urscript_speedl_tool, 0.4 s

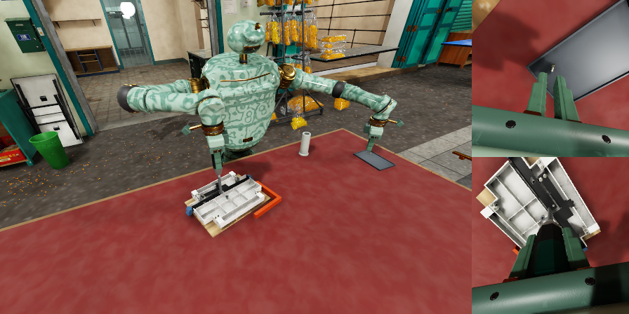R -84 425 609, 1 100 1, -24 0 97, 33. L 619 561 883, 1 100 0, -46 1 -89, 11. Base. Camera 598, -3 55 83, 100 5 0

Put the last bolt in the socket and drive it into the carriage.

speedl(in_tool([0.000, 0.000, 0.000, 0.00, 0.00, 0.00]), a=5) # right
rq_move(255) # right
speedl(in_tool([0.001, 0.001, 0.038, 0.00, 0.01, -0.09]), a=5) # left
rq_move(229) # left
set_base([0.000, 0.000, 0.000])
